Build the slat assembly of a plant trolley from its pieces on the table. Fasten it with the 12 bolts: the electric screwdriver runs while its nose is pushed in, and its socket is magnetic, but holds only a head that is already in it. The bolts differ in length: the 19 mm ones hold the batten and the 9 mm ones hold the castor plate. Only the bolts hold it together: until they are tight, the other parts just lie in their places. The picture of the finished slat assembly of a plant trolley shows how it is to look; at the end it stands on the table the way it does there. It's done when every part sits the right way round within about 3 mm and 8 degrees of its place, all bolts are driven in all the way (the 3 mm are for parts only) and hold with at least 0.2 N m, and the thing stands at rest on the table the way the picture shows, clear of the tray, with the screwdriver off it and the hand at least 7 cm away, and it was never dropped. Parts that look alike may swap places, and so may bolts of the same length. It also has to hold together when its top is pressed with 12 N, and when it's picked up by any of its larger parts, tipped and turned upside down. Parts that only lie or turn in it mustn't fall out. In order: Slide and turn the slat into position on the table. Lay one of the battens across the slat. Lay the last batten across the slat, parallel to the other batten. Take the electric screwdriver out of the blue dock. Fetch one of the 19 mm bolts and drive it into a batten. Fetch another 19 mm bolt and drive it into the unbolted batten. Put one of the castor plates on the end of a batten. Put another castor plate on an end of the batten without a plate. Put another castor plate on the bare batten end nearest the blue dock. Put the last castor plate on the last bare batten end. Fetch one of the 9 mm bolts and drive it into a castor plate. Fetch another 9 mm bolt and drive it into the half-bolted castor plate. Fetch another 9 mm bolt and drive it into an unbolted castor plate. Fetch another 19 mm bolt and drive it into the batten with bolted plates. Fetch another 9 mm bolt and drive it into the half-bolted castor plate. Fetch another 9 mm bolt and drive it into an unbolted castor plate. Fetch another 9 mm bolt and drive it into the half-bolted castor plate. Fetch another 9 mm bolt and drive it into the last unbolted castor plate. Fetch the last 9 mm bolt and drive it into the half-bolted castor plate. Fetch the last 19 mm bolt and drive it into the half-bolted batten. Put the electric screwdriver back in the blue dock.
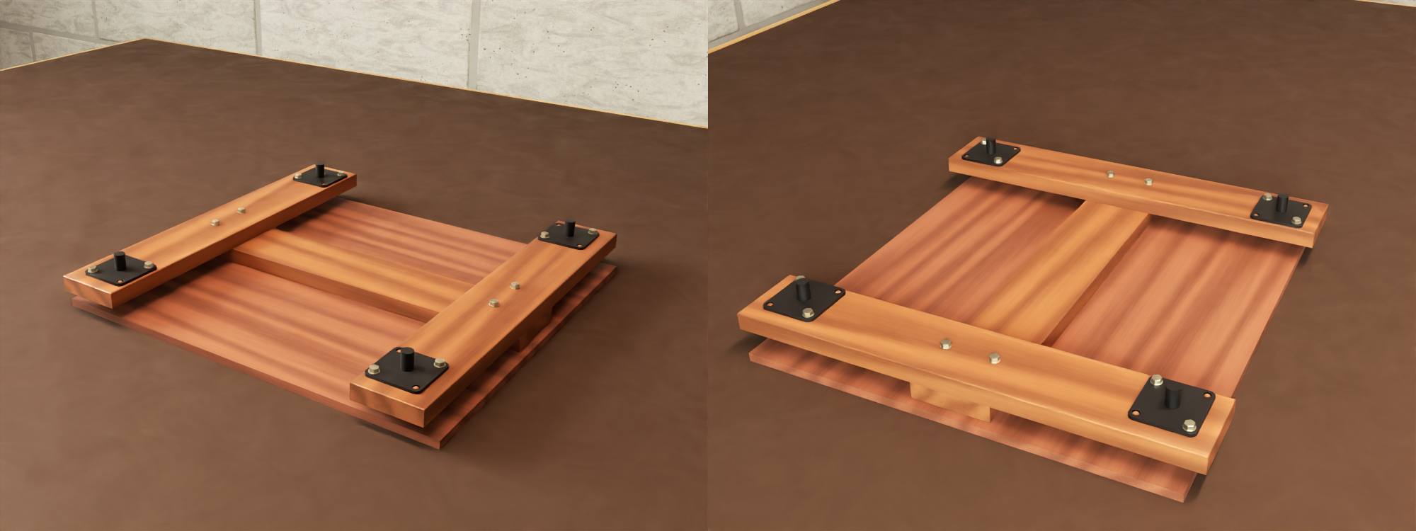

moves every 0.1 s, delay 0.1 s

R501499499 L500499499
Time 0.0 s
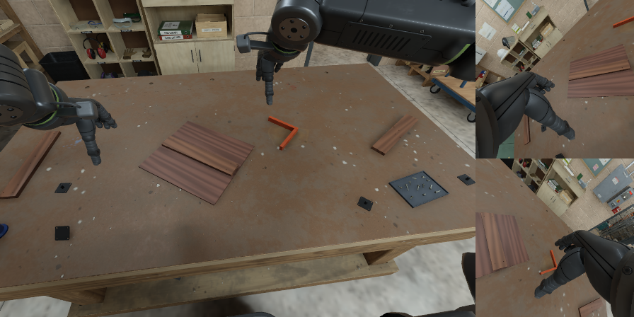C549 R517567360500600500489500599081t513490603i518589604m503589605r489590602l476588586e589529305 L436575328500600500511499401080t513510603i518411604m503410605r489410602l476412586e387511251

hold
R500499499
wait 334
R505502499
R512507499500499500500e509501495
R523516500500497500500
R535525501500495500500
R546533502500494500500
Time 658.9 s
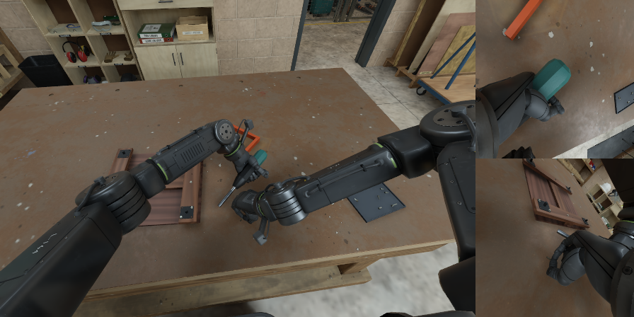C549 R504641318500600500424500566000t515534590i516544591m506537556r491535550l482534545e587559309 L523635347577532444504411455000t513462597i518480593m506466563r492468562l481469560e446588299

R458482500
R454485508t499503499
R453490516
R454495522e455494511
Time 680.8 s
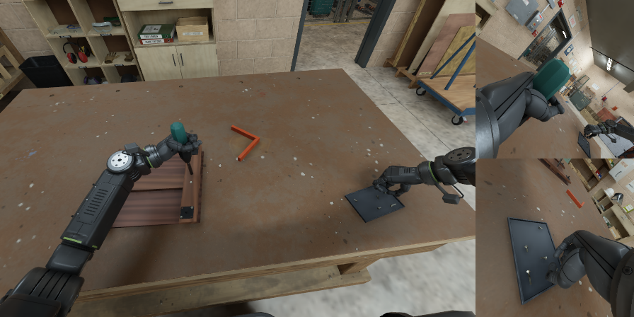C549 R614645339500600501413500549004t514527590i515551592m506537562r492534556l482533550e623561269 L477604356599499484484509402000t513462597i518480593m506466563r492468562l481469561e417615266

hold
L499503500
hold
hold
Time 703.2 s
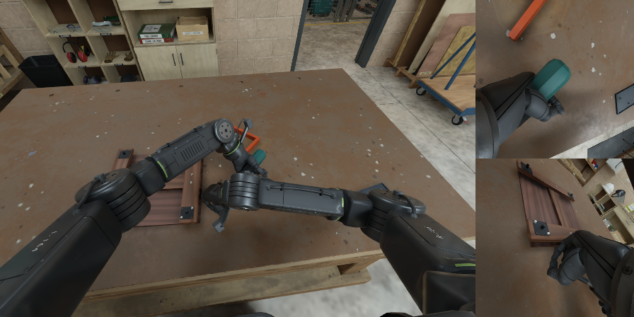C549 R484642324501600499425501566000t515534590i517544592m506537556r492535549l482534545e576601297 L522635347576532444505410456000t513462597i518480592m506466563r492468562l481469561e446586299

Li504518481
R500498499t501505497i500495496r500499501l500500501
R502498500t501509495i501492494
R504498500t502511493i502489492m500501498r499500499l500501499
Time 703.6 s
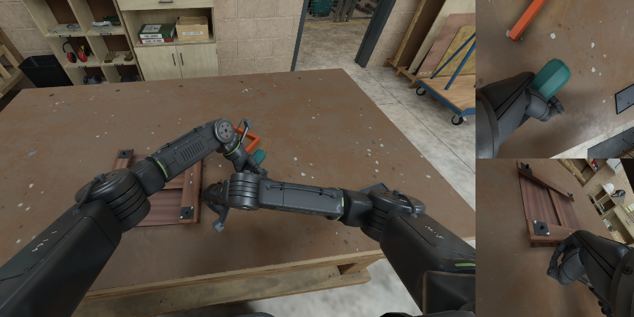C549 R484641324501600499425501566000t515534590i516544592m506537556r492535550l482534545e576600297 L522635347576532444505410456000t513462597i518480593m506466563r492468562l481469561e446586299

R504498501m500500498
R503498501t502512493m500500498r500500498
R502498502502499498500m500500498r500501498l500500498
R502498502505499496500 Li503517482
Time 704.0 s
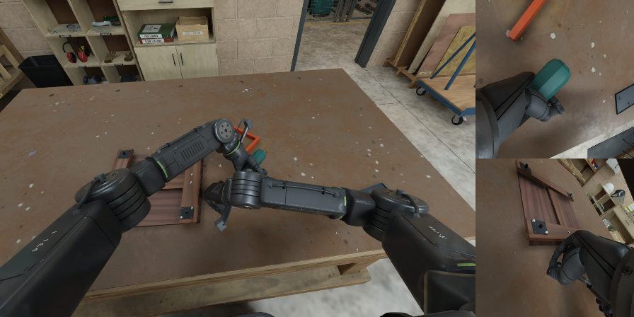C549 R486641324501600499424501566000t515534591i516544591m506537554r491535549l482535544e577600297 L522635347576532444505410456000t513462597i519480592m506466563r492468562l481469561e446586299

R502499501509500493500
R502499501510500492500
R502498502509500493500t500512492 Li504518481
R502497503
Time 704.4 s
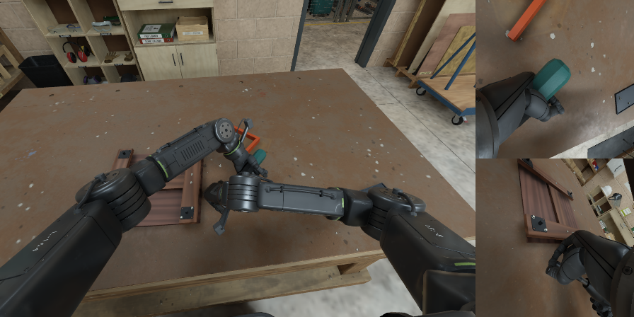C549 R486641325508599507424501565000t517534591i516544591m506537553r491536547l482535543e576600298 L523635347576532444505411456000t513462597i518480592m506466563r492468562l481469561e446586299

R503497503503500497500
R503497504
R503498504
R503498504
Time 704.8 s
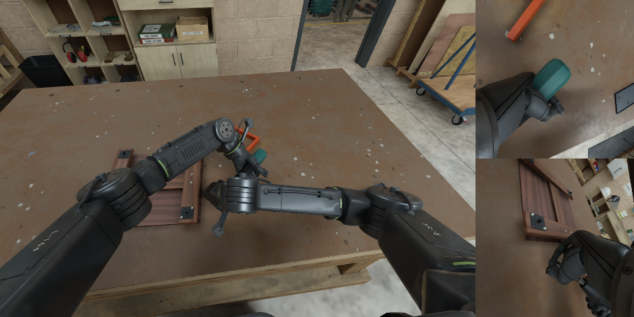C549 R487640326511599510424501565000t517534591i516544591m506537553r491536547l482535543e575600298 L523634347576532443505411456000t513462597i518480592m506466563r492468562l481469561e447586300

hold
R502499502t499512492 Li503517482
L498500498
Ri502489493
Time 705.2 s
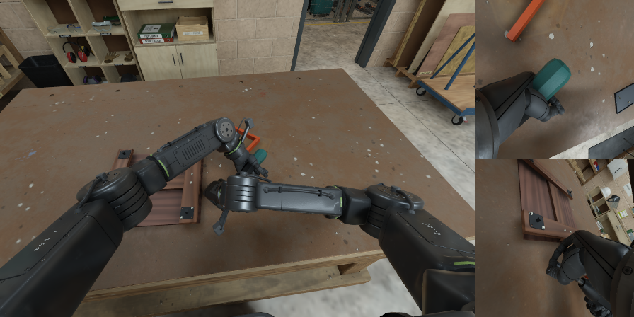C549 R487640327511599511424502565000t516534591i516544591m506537553r491536547l482535543e575599298 L523634347576532443505411455000t513462597i518480592m506466563r492468562l481469561e447586300

Li504518481
hold
hold
hold
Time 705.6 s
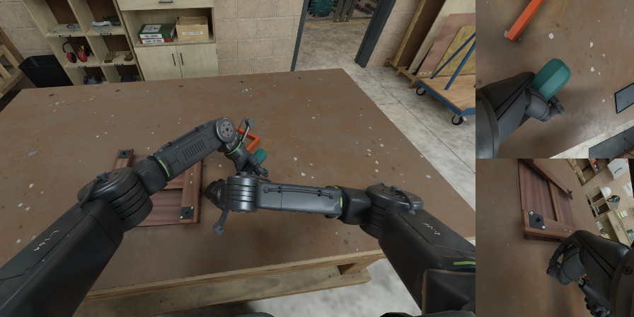C549 R487640327511599511424502565000t516534591i516544591m506537553r491536547l482535543e575599298 L523634347576533443505411456000t513462597i518480593m506466563r492468562l481469561e447586300

hold
Lt508485494
hold
hold
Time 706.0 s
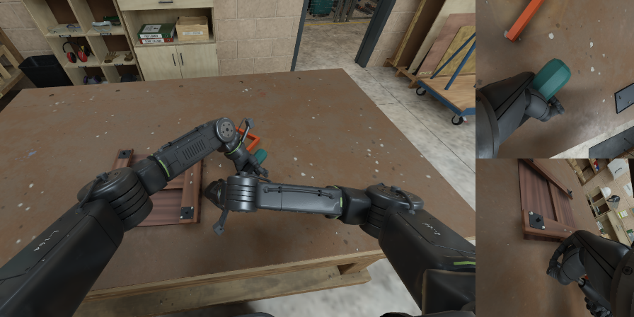C549 R487640327511599511424502565000t516534591i516544592m506537553r491536547l482535543e575599298 L523634347576533443505411455000t513462597i519480592m506466563r492468562l481469561e447586300

Lt508484493i503517482
hold
hold
R500500499
